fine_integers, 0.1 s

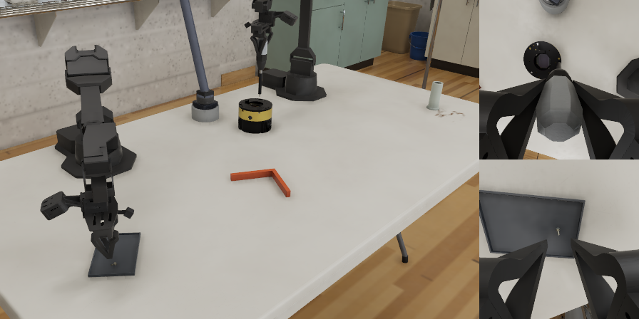R 504 -714 46, 1 0 -100, 85 -52 1, 30. L 161 113 253, 0 -1 -100, -45 90 -1, 33. Camera 1310 -1138 703, -63 63 -45, 70 71 2
50401,-71369,4594,27360,15371,75,2987,16069,11303,25326,-7188,30566,-157,3307

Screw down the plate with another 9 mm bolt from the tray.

50411,-71366,4614,27349,15370,87,2986,16167,11307,24948,-7178,30568,-160,2867
